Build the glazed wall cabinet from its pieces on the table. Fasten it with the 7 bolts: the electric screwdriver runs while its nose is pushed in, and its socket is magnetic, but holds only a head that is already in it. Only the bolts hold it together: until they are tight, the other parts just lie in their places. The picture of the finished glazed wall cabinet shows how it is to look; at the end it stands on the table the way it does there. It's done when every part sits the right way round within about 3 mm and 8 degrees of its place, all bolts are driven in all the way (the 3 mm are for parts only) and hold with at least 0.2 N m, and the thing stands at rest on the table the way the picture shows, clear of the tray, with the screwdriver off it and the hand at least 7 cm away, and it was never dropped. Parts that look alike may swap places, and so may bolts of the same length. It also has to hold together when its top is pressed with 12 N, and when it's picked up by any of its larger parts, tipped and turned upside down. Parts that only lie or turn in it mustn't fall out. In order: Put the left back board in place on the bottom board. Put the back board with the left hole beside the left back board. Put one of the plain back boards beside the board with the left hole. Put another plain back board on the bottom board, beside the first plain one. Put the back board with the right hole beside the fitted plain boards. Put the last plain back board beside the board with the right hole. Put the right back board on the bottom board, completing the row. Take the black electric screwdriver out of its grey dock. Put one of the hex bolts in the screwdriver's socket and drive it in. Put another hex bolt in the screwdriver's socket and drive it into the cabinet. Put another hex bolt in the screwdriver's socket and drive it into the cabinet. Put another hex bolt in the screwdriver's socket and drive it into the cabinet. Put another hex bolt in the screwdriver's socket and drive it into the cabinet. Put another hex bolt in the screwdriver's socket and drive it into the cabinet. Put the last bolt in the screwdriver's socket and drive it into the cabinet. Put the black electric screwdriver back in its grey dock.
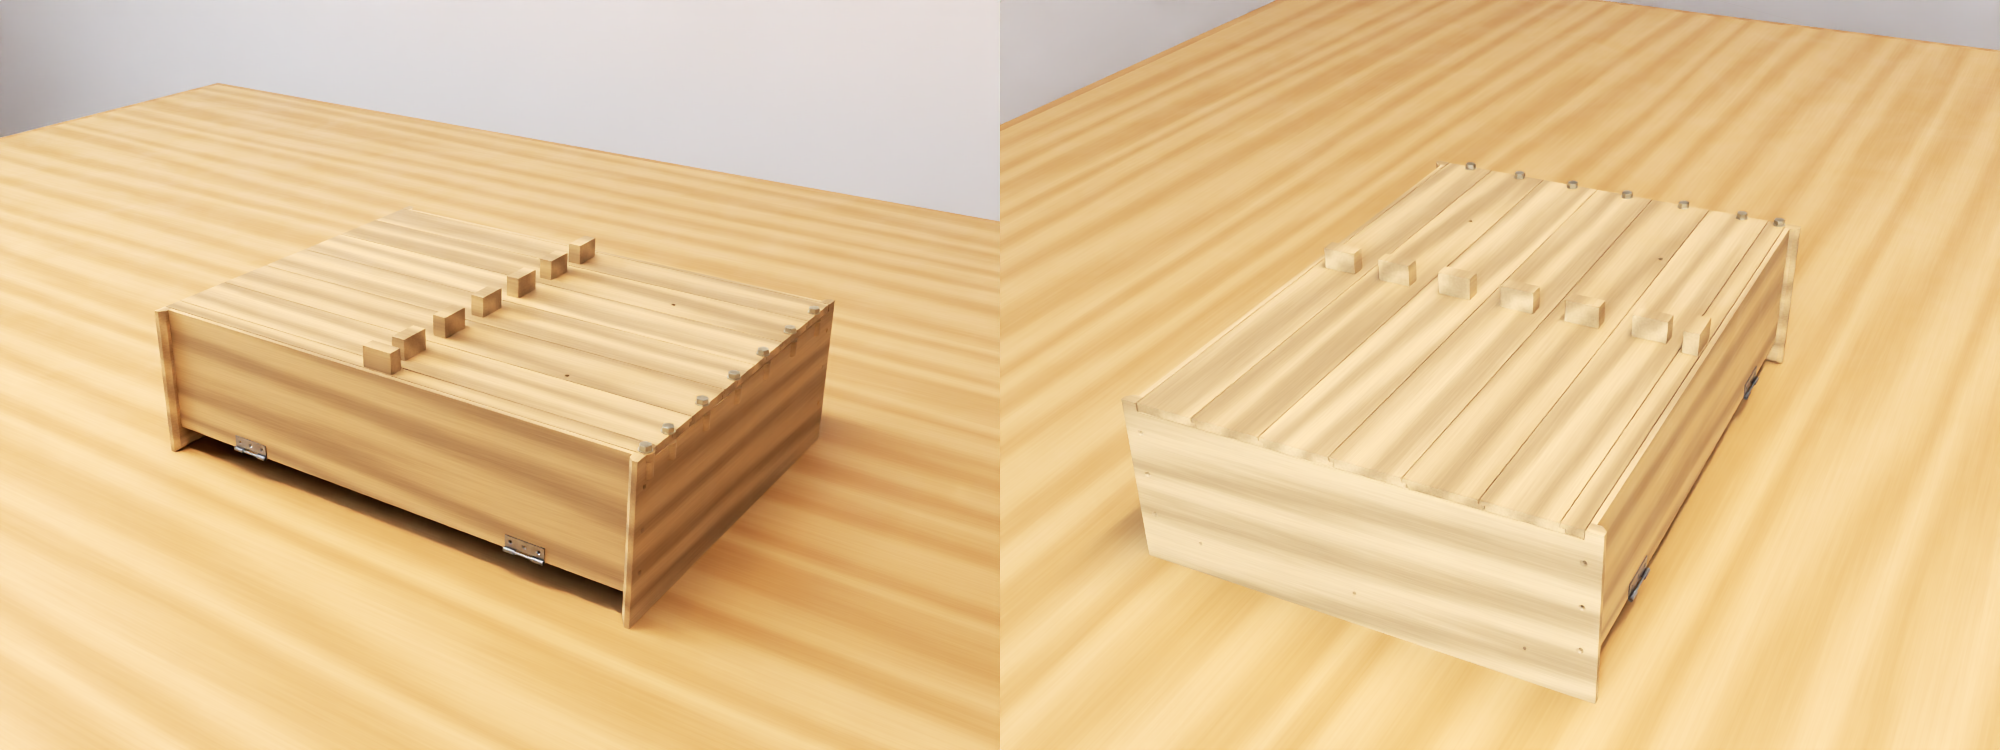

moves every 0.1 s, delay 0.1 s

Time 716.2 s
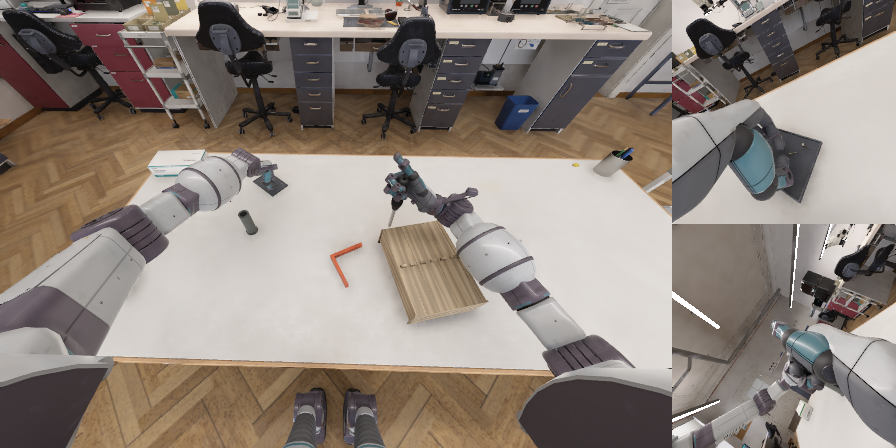C554 R533615356419473448451483586000t586617598i531550594m508539578e623635254 L425692445509600500511499401002t524458633i527426635m509446593e389604314

hold
hold
hold
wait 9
R499502499
R498505499e494505497
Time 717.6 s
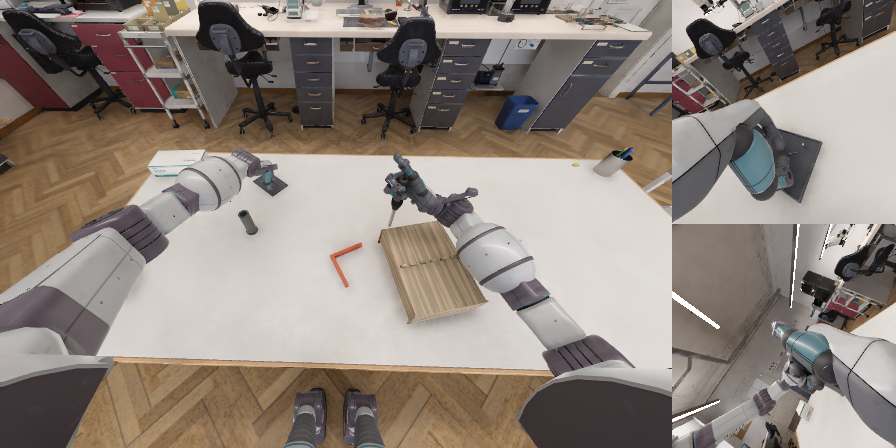C554 R533615356419473448451483586000t586616598i531550594m508539578e623635254 L425692445509600500511499401002t524458633i527426635m509446593e389604314

R498507499
R499505499e490509497
hold
R500501499
hold
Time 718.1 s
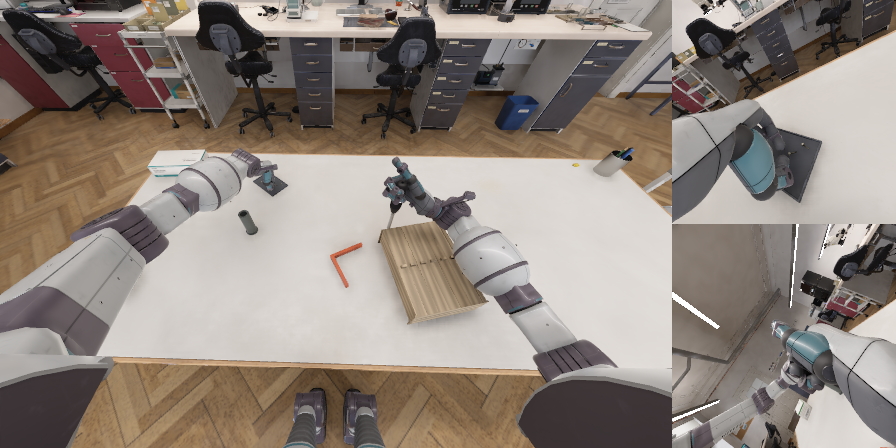C554 R533617355419473448451483586000t586617598i531550594m508539578e619638252 L425692445509600500511499401002t524458633i527426635m509446593e389604314

R500499500
hold
hold
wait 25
R500500500e495504499
R500501500
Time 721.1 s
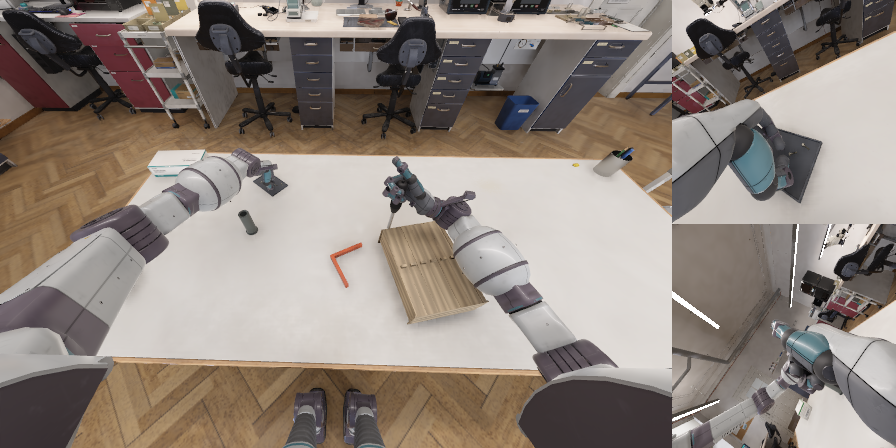C554 R533617355419473448451483586000t586617598i531550594m508539578e618639252 L425692445509600500511499401002t524458633i527426635m509446593e389604314

R499502500e490507498
R500502500
hold
R500502499
hold
